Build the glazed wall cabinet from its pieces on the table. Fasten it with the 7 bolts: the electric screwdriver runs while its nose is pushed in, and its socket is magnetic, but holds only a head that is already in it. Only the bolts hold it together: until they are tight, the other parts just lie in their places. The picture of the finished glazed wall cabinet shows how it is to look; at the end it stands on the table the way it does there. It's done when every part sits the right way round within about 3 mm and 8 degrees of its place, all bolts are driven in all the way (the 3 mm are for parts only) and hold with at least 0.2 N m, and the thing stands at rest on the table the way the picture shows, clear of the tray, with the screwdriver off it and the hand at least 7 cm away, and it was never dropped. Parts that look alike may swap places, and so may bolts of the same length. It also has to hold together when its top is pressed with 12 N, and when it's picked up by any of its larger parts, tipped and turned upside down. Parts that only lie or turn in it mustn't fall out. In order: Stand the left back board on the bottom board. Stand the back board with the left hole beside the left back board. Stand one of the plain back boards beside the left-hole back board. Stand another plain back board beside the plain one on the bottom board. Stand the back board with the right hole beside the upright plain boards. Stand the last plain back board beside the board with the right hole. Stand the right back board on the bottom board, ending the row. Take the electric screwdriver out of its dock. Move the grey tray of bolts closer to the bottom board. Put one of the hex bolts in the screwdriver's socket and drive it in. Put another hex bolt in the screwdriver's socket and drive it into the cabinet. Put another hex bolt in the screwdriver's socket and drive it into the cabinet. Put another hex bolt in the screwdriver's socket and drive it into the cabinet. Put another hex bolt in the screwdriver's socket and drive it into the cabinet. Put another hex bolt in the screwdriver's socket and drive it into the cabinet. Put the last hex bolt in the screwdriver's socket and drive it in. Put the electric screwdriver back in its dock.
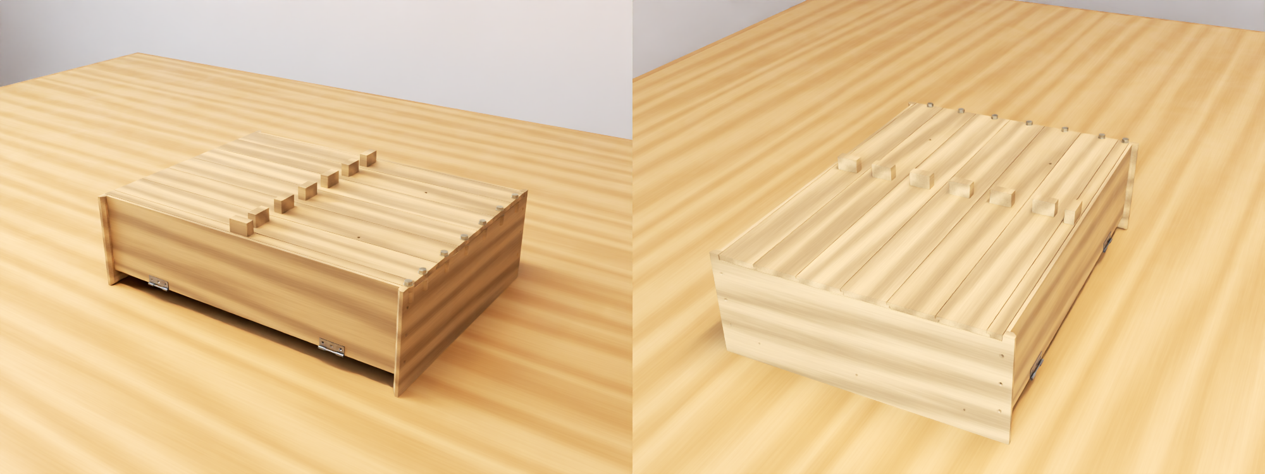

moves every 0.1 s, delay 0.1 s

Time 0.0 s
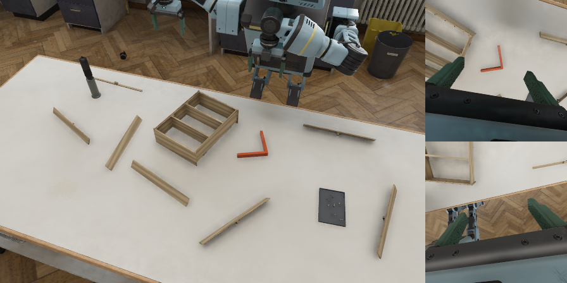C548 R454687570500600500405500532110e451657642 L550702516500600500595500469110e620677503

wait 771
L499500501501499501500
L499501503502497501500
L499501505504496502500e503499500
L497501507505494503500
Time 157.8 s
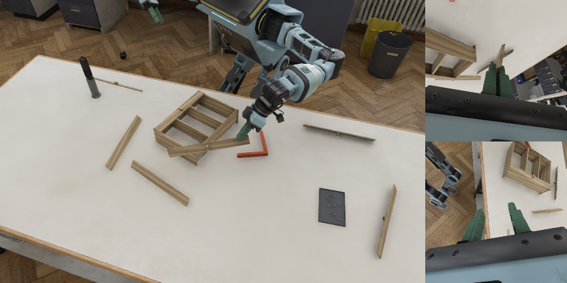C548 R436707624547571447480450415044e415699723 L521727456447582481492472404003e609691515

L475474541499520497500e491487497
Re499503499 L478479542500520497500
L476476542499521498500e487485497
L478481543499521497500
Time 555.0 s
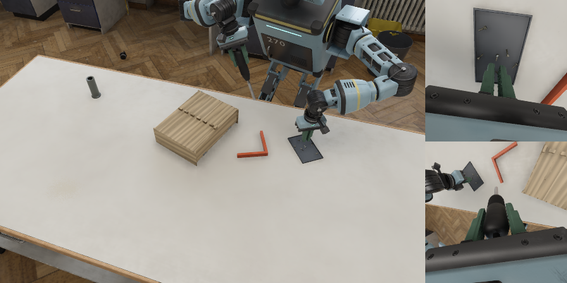C548 R528695522534591475408538509036e475677597 L598770489500600500401500483008e672697497

hold
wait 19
L500503500
L501509500
L501515500
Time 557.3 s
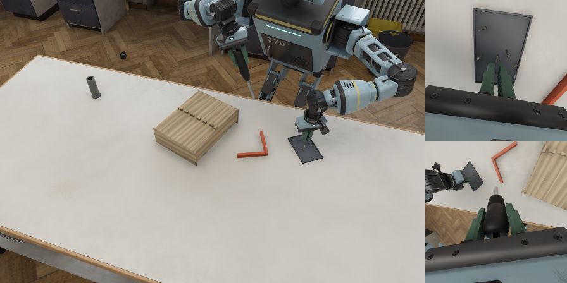C548 R528695522535591475408538509036e475677597 L597771488500600500401500483008e672697497

L501515500
L501513500
L500509501
L500506500
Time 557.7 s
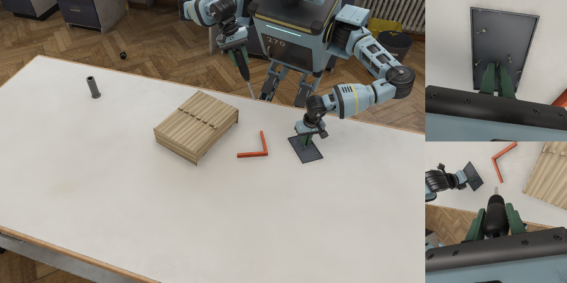C548 R528695522535591475408538509036e475677597 L598777488500600500401500483008e671700497

L500503500
L500502500
L500502500
L500502500500500500492
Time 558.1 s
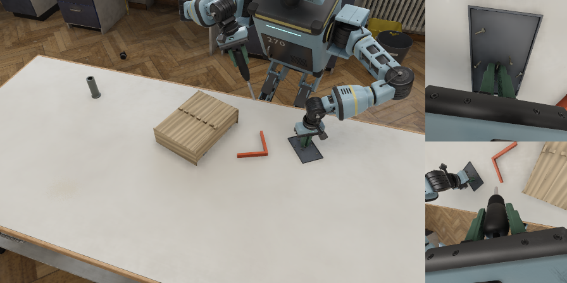C548 R528695522535591475408538509036e475677597 L598779488500600500401500483008e671700497

hold
hold
hold
hold
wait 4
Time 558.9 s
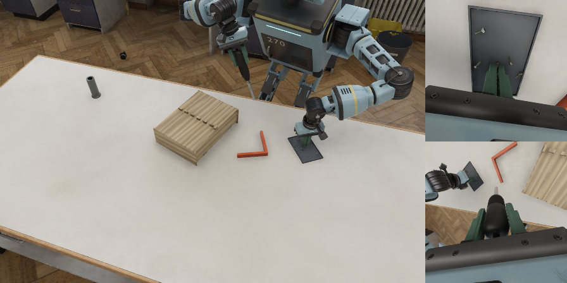C548 R528695522535591475408538509036e475677597 L598779488500600500401500483001e671701497

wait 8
L500499500
L500493500
L497486500501495501500
L493481503502486502500
L491482505504478504500
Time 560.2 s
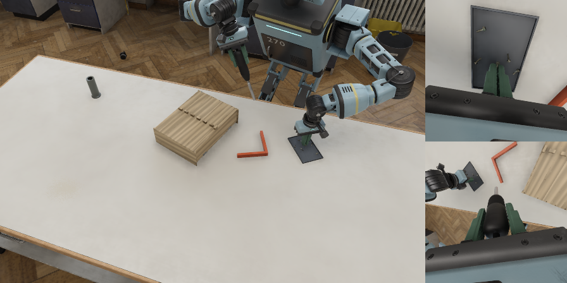C548 R528695522535591475408538509036e475677597 L597775488499600501403499477001e671700497

L489487505505473505500e501495500
L488492505506471505500
L487493505507470504500
L487494505508470503500
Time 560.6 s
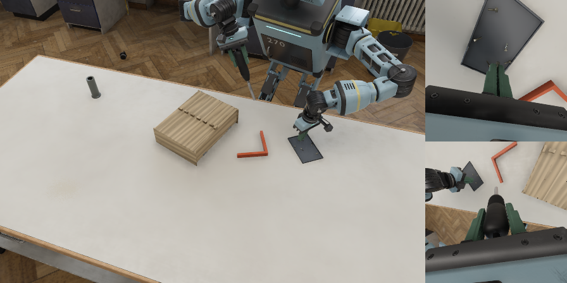C548 R528695522535591475408538509036e475677597 L592769491491599506420496440001e672698497

L487494505509471503500
L487494505510471503500
L488494505510471502500e499498500
L488494506510471502500
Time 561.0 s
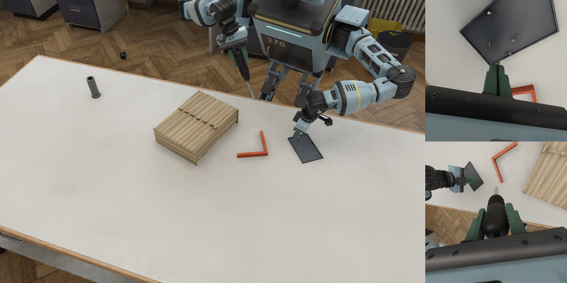C548 R528695522535591475408538509036e475677597 L586767493482597514454504411001e671699496

L487494506511471501500
L488495505512471501500
L488494504512472501500
L488494504512472500500e500499500
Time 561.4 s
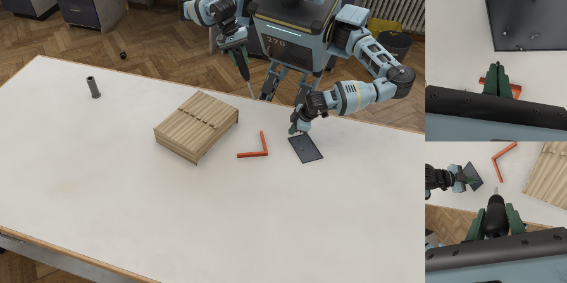C548 R528695522535591475408538509036e475677597 L581764495473594520496520402001e671699496

L488494505513472500500
L488494505513472500500
L488494505514473499500
L487493506516474498500e497498499
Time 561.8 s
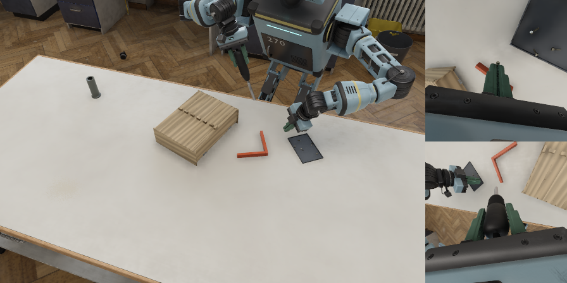C548 R528695522535591475408538509036e475676597 L575762497464590524536538415001e671700496

L487493506516474498500
L487493505516474498500
L488493505518475497500
L488493505519476497500
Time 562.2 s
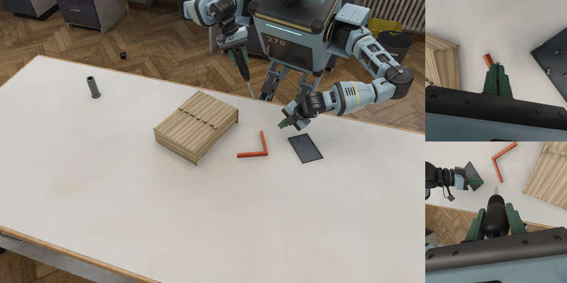C548 R528695522535591475408538509036e475676597 L570759500456584530566553447001e669699496

L487493505519476496500
L487493505519476496500e496498498
L488494505519477495500
L489493505520477495500
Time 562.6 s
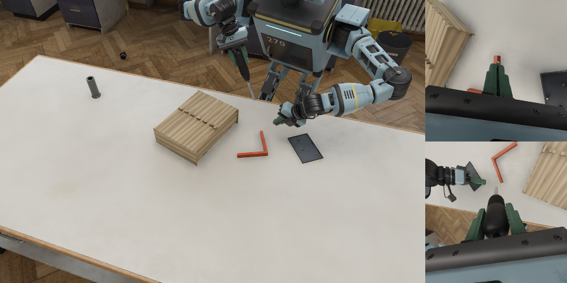C548 R528696522535591476408538509036e475677597 L564756502449578536581558492001e667700495

L488492505520477495500
L488493505520478495500
L488493505521479495500
L488493505522479494500
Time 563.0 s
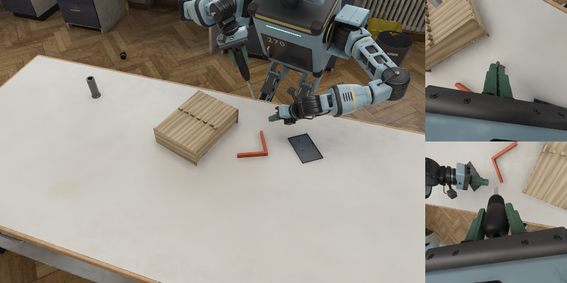C548 R528695522535591475408538509036e475677597 L559752504441570540581547536001e666700495

L488494505522480494500e495497499
L489494505521482494500
L490494504519484494500
R501503499 L492496503516487495500
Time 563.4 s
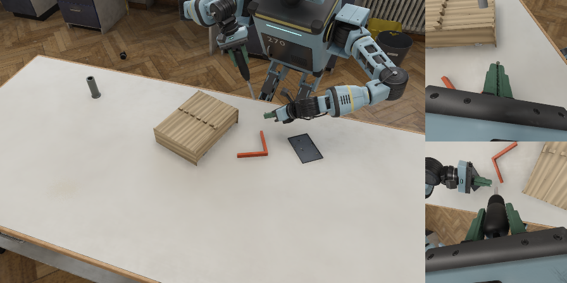C548 R528695522535591475408538509036e475676597 L554750506435562544568522570001e664699495

R503508497 L494496502512491497500
R505513495 L496497502510493498500
R505515495 L497498502507495498500
R505514496 L498499501504497498500
